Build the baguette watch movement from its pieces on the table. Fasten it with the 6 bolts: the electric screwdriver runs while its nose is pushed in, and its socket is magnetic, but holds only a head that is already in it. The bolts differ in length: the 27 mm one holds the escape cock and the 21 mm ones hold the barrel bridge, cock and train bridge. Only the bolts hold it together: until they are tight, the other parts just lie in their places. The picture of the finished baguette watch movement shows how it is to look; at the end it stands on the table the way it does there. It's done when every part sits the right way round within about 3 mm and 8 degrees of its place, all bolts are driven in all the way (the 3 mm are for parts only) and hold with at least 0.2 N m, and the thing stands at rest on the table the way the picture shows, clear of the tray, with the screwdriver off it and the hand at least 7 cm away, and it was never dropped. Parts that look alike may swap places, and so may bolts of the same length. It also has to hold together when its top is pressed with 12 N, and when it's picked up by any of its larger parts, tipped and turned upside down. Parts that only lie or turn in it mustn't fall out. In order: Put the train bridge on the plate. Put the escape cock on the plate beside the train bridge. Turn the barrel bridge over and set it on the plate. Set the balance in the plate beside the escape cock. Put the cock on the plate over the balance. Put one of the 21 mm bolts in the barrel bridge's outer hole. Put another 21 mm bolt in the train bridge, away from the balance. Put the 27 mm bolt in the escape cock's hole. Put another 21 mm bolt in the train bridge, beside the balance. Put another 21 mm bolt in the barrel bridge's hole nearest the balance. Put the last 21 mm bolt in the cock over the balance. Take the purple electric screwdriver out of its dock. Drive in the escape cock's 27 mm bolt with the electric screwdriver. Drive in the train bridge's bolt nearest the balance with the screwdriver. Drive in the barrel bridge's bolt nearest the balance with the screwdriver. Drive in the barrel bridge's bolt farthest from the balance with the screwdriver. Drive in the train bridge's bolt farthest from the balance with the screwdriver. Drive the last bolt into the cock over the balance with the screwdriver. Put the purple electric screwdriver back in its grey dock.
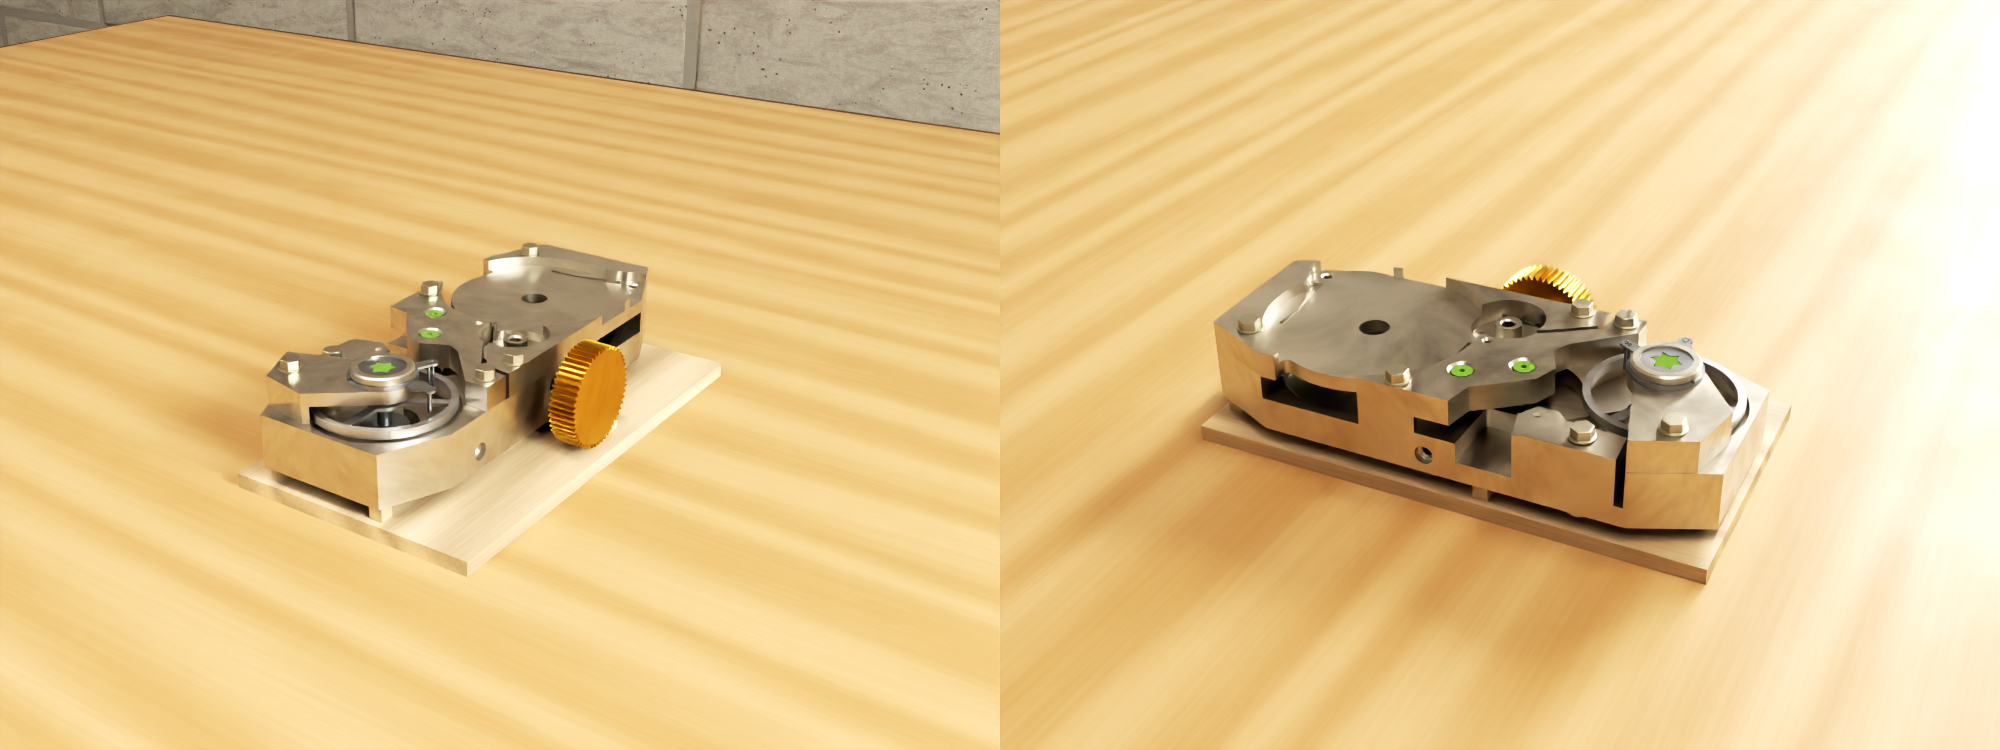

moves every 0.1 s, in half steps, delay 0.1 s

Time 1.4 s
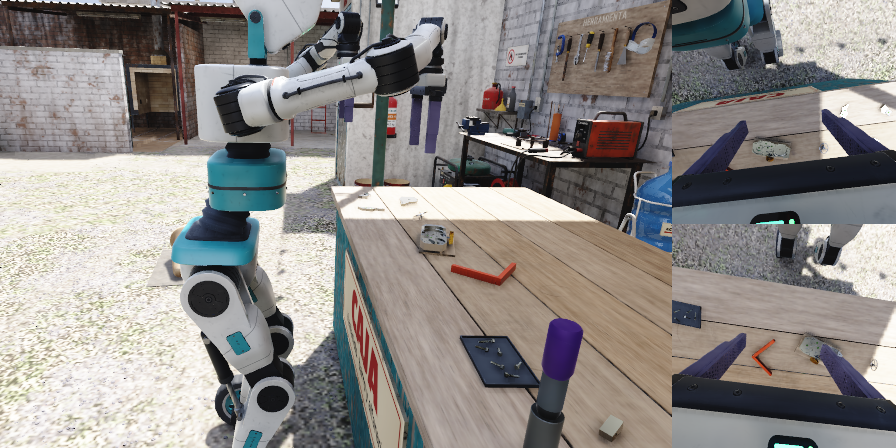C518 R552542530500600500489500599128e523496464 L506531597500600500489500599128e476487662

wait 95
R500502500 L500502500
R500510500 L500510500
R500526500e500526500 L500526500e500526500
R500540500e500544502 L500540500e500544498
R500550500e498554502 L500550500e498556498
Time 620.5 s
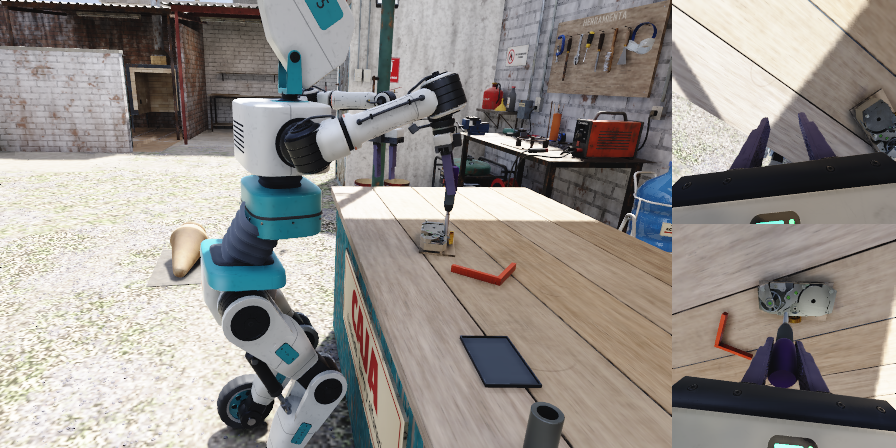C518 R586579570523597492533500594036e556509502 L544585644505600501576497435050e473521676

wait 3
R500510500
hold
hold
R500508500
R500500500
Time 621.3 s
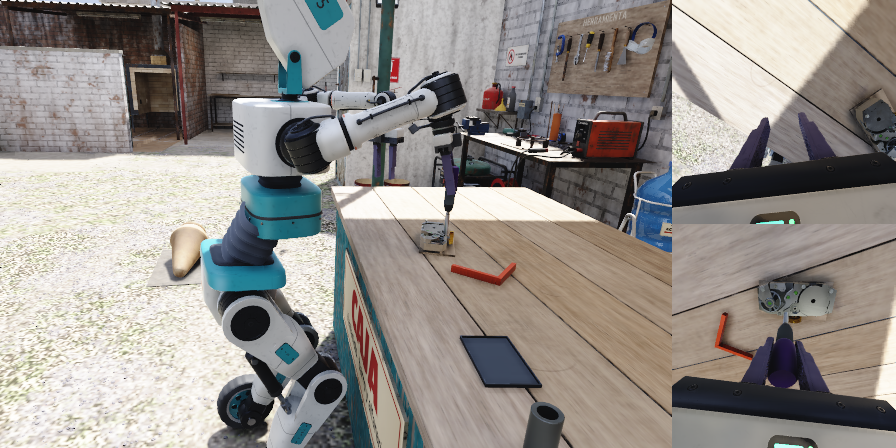C518 R586579570523597492533500594036e556508502 L544585644505600501576497435050e473521676

R500492498
R500486498
R498474500
R494452508
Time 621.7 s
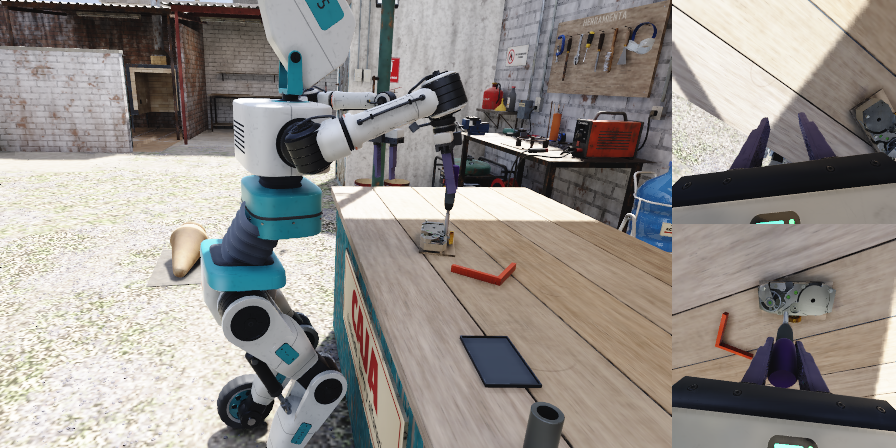C518 R586577570523597493533500594036e556508501 L544585644505600501576497435050e473521676

R489446525
R483454551
R474466575
R470482588
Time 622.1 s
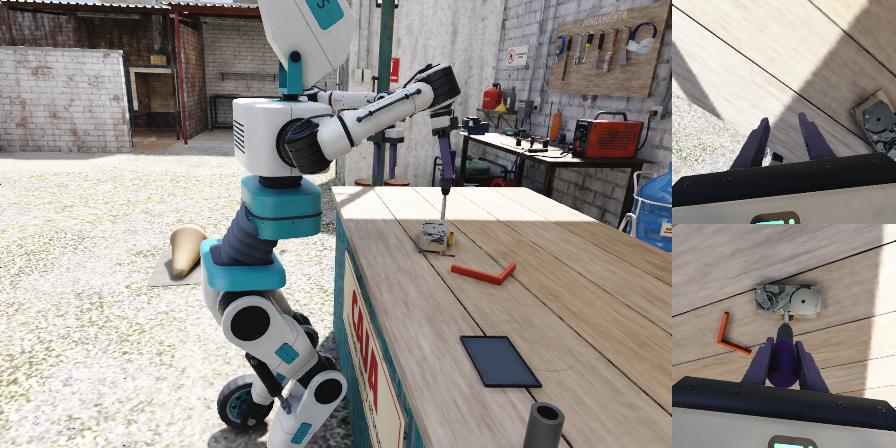C518 R583567578522597492533500594036e554504507 L544585644505600501576497435050e473521676

R468500586e470502584
R474520575 L500500500
R481530559
R490534533
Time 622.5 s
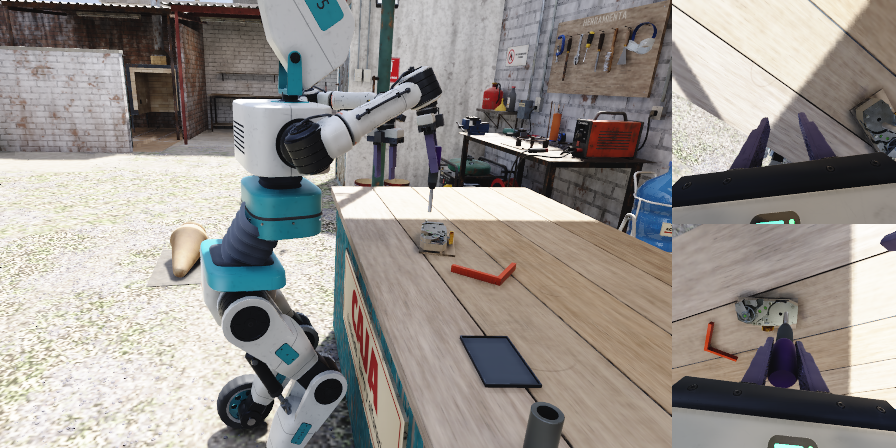C518 R577569595523597492533500594036e548505526 L544585644505600501576497435050e473521676

R497528510
R500514500
R500504500
hold
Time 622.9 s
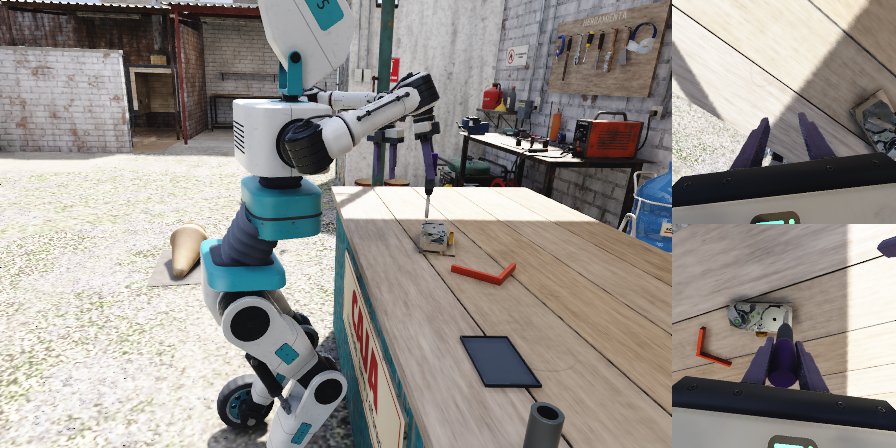C518 R577574598523597492533500594036e547508529 L544585644505600501576497435050e473521676

hold
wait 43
R500500500
R502506500
R502510502
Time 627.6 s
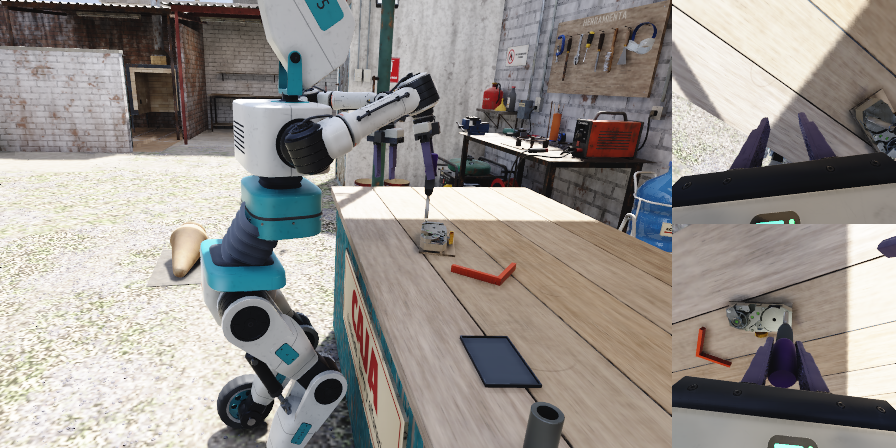C518 R577574598523597492533500594036e547509529 L544585644505600501576497435050e473521676

R502510502
R500506500
R500506500
R502508500
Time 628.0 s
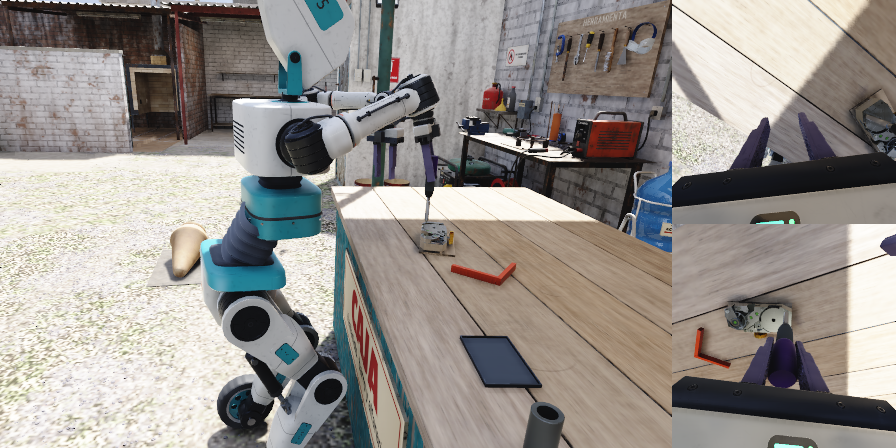C518 R577576598523597492533499594036e548510530 L544585644505600501576497435050e473521676

R502508500
R502508500
R502510500
R500512500
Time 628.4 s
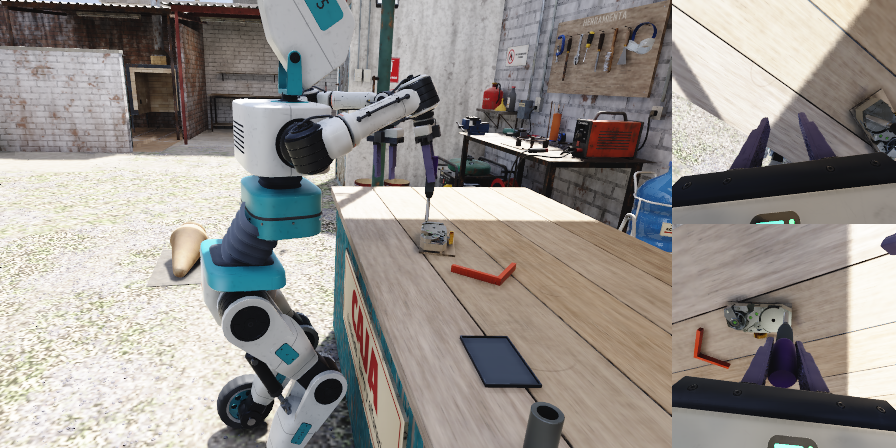C518 R577577598523597492533500594036e548510530 L544585644505600501576497435050e473521676

R500510500
R500510500
hold
hold
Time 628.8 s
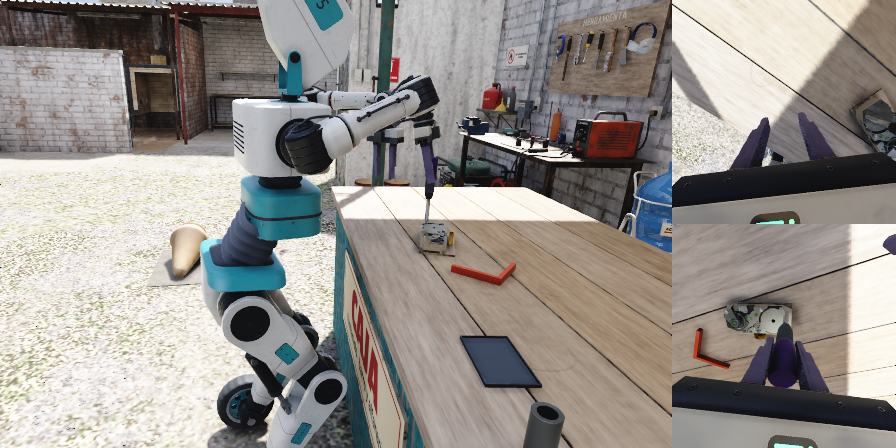C518 R577577598523597492533500594036e548510530 L544585644505600501576497435050e473521676

hold
hold
hold
hold
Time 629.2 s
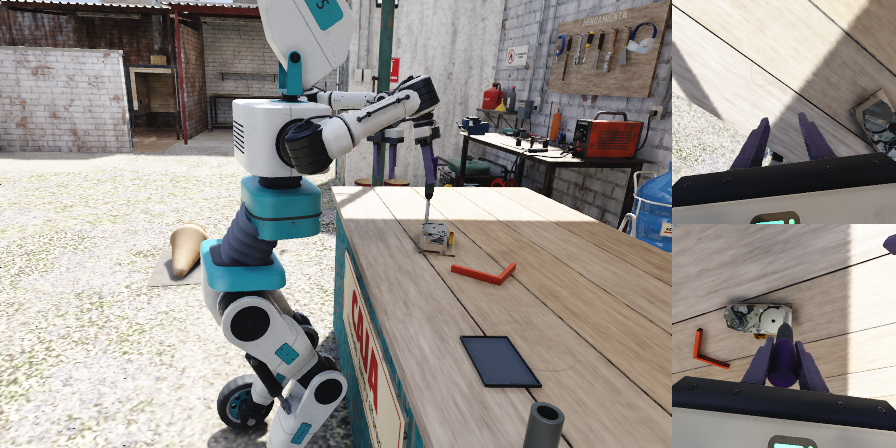C518 R577577598523597492533500594036e548510530 L544585644505600501576497435050e473521676

R502510500
hold
hold
hold
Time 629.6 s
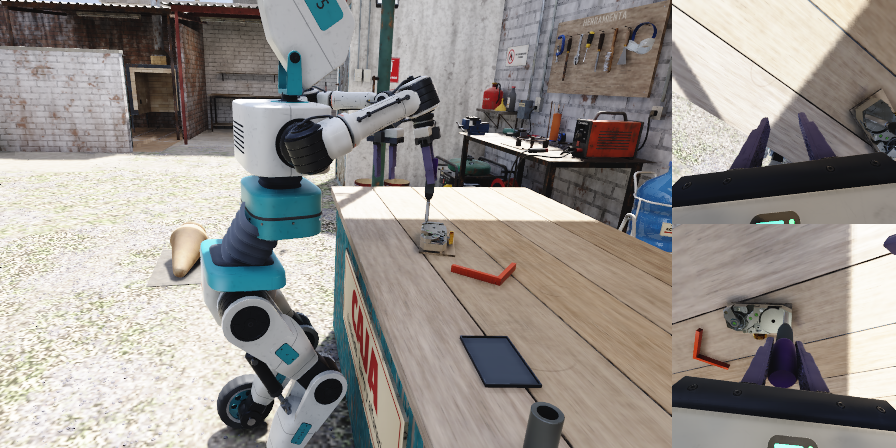C518 R577577598523597492533500594036e548511530 L544585644505600501576497435050e473521676

hold
R500510500
hold
hold
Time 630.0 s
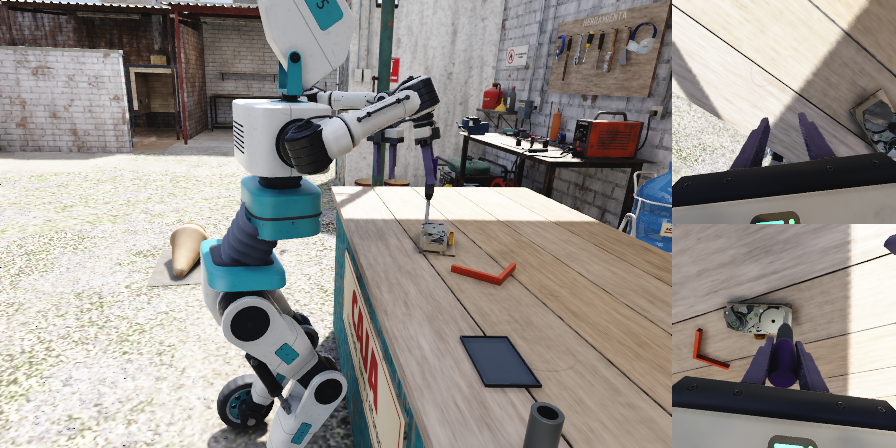C518 R577578598523597492533500594036e548511530 L544585644505600501576497435050e473521676

hold
R500510500
hold
R500510500
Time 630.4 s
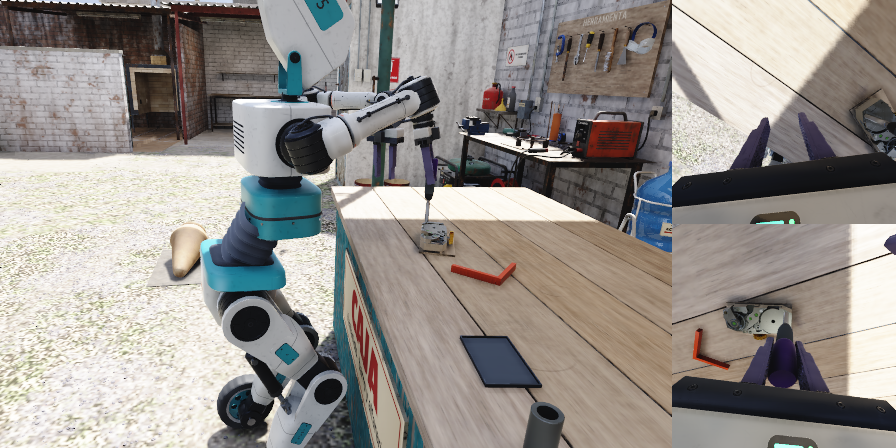C518 R577578598523597492533500594036e548511530 L544585644505600501576497435050e473521676

hold
R502510500
hold
R502510500
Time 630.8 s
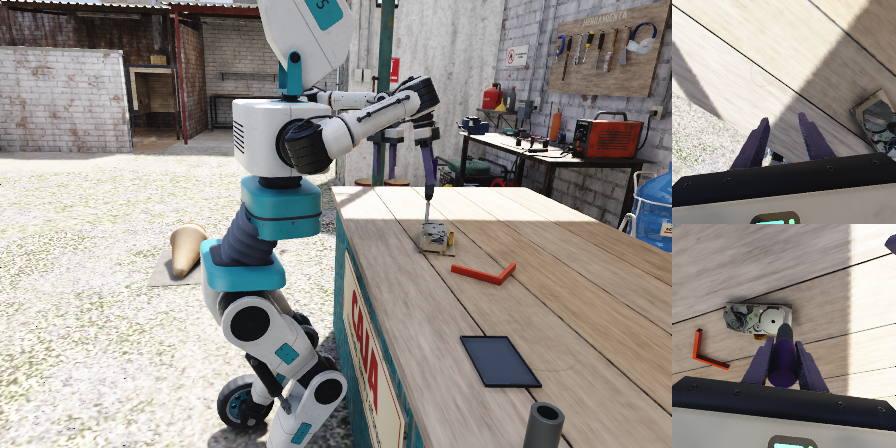C518 R577578598523597492533500594036e548511530 L544585644505600501576497435050e473521676

hold
hold
hold
R500510500
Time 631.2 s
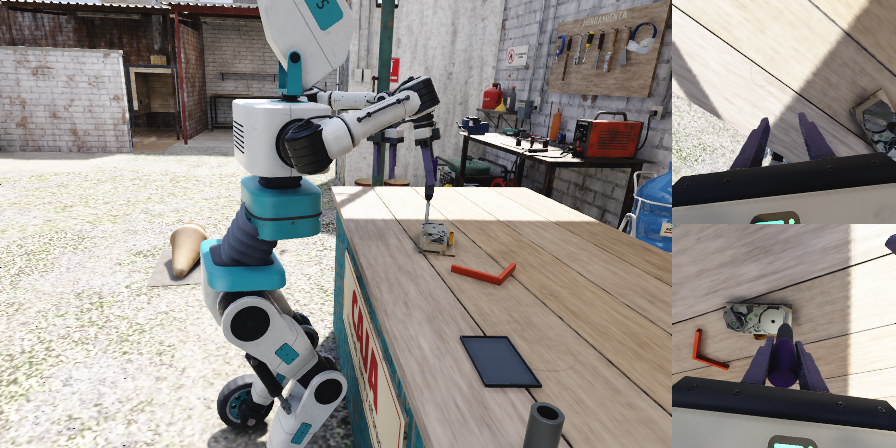C518 R577578598523597492533500594036e548511530 L544585644505600501576497435050e473521676

hold
hold
R502510500
hold
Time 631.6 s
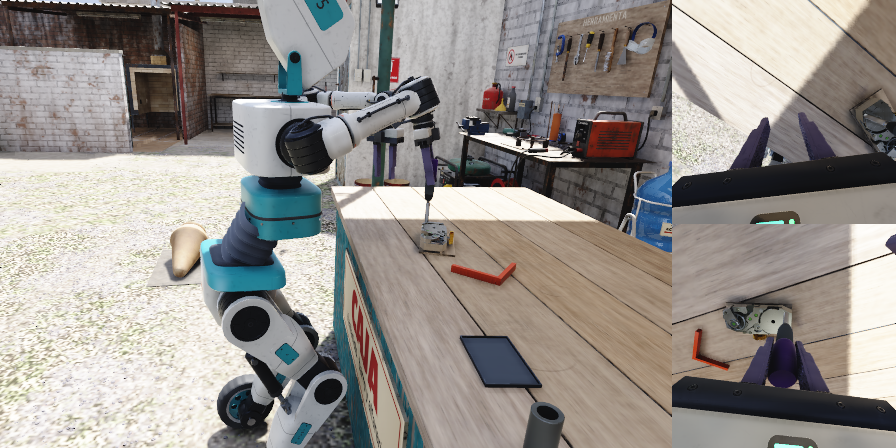C518 R577578598523597492533500594036e548511530 L544585644505600501576497435050e473521676

hold
hold
R500510500
hold
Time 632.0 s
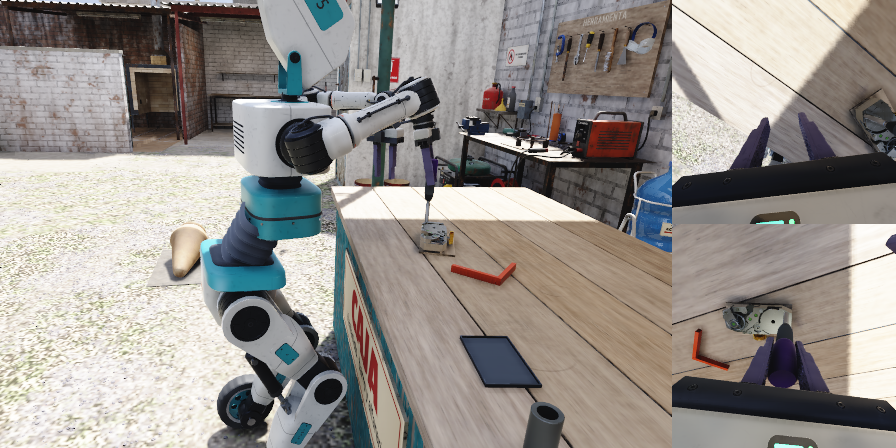C518 R577579598523597492533500594036e548511530 L544585644505600501576497435050e473521676

hold
R502510500
hold
hold
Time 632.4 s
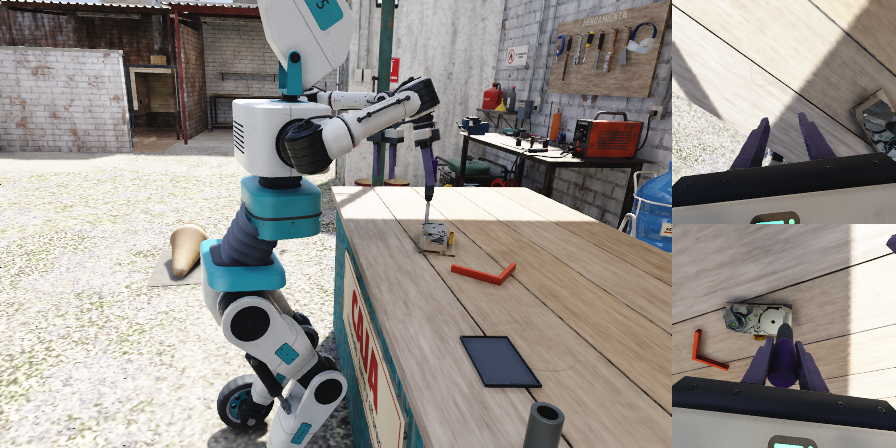C518 R577579598523597492533500594036e548511530 L544585644505600501576497435050e473521676

R500510500
hold
hold
hold
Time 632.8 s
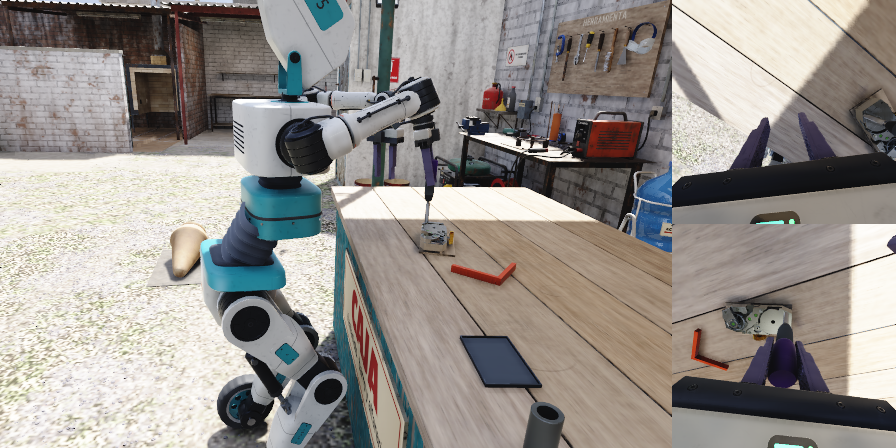C518 R577579598523597492533500594036e548511530 L544585644505600501576497435050e473521676

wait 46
R502508500
R502500500
R502490500
R502480500
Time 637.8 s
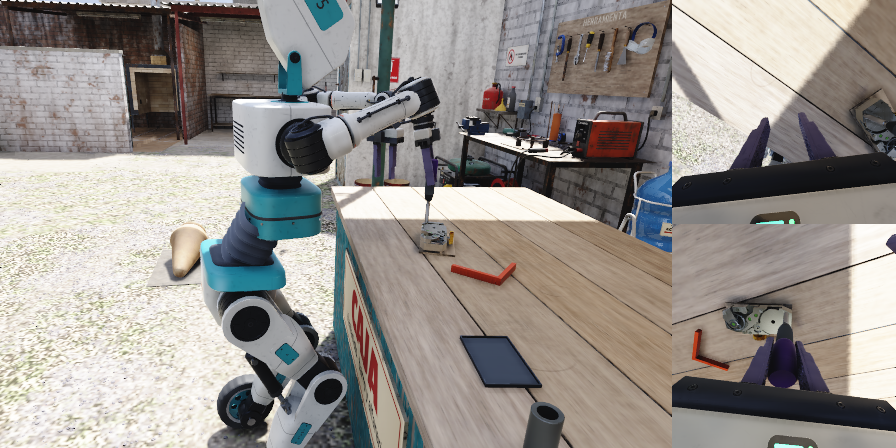C518 R577578598523597492533500594036e548511530 L544585644505600501576497435050e473521676

R500466492
R491452474
R480460453
R475484437
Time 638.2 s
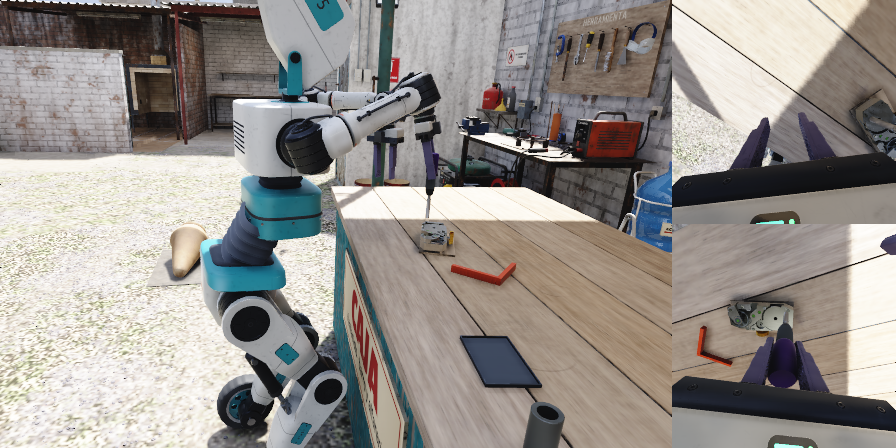C518 R576572596523597492533500594036e548507527 L544585644505600501576497435050e473521676

R475506437
R482520459
R491522482
hold
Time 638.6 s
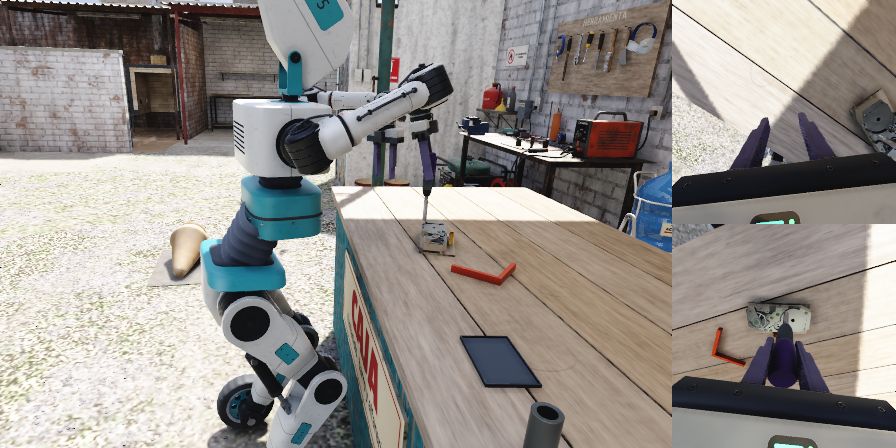C518 R572572584524597493533499594036e552504514 L544585644505600501576497435050e473521676

R500502500
hold
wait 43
R498500498
R498502496
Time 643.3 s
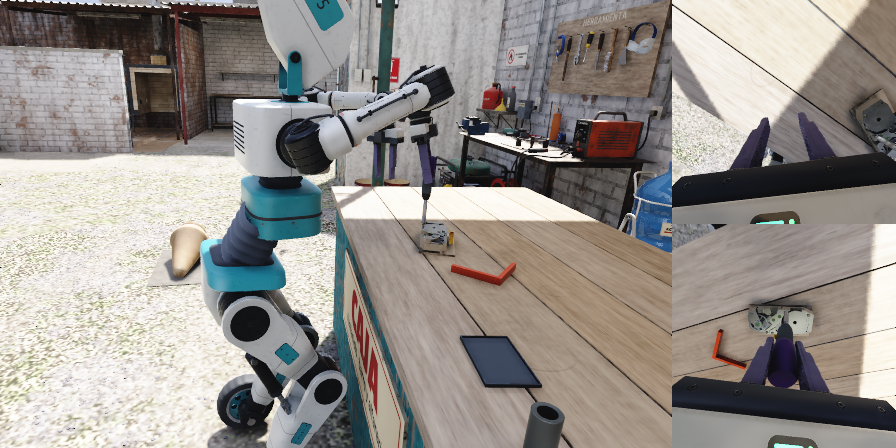C518 R572574584523597492533500594036e552505514 L544585644505600501576497435050e473521676

R498506496
R500508498
R500508498
R500506498
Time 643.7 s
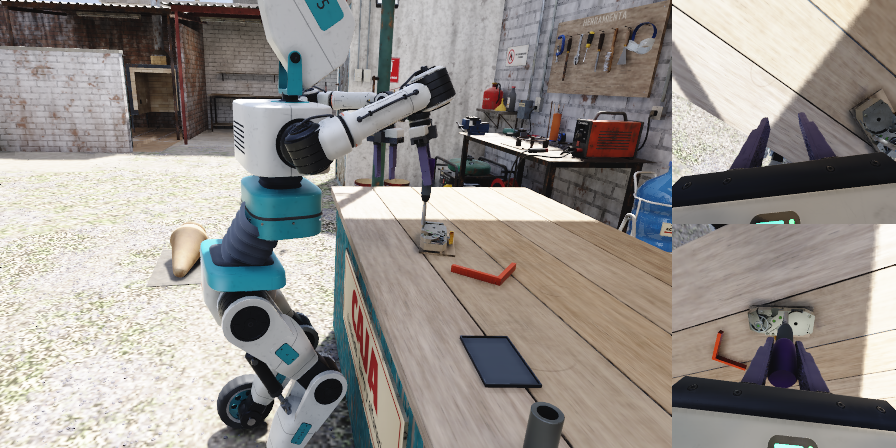C518 R571576583523597492533500594036e553505513 L544585644505600501576497435050e473521676

R500508498
R500508498
R500508498
R500508498
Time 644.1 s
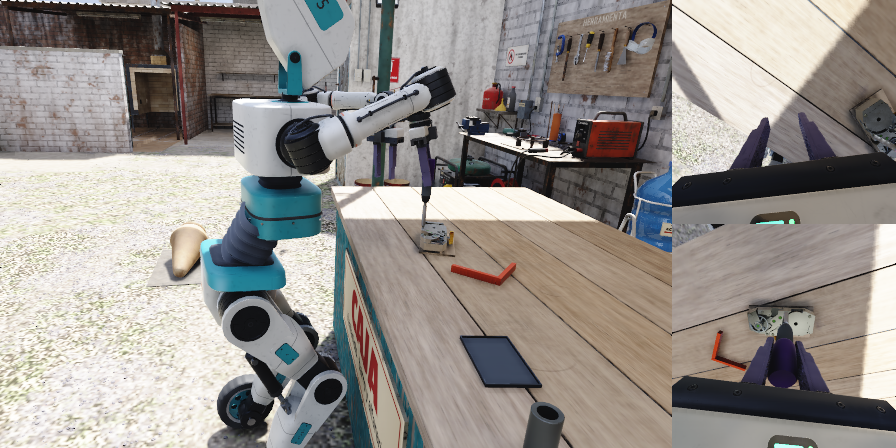C518 R571576583523597493533499594036e553506513 L544585644505600501576497435050e473521676

R500510498
R502510498
R500510498e498498504
R498512498
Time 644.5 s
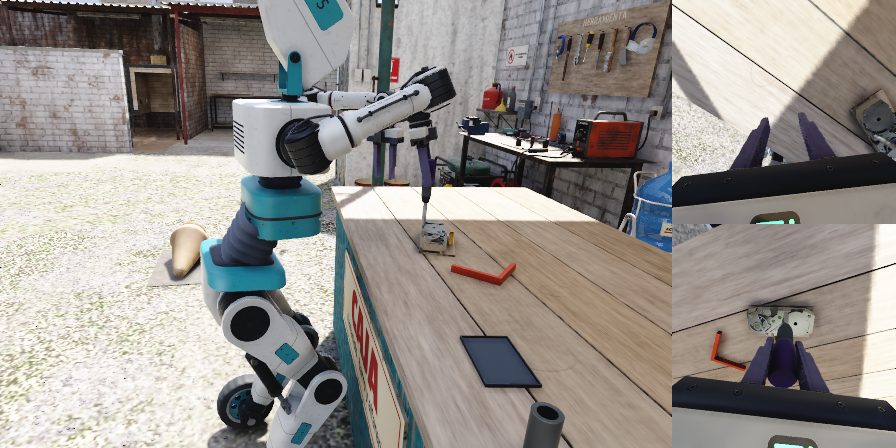C518 R572576583523597493533499594036e553506513 L544585644505600501576497435050e473521676

R498512500
R500512500
hold
hold
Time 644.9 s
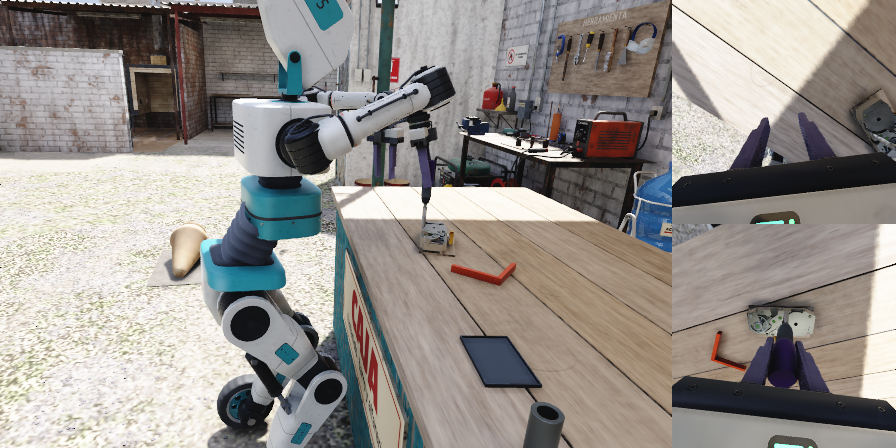C518 R571577583523597493533499594036e553505513 L544585644505600501576497435050e473521676

hold
hold
hold
R500508498
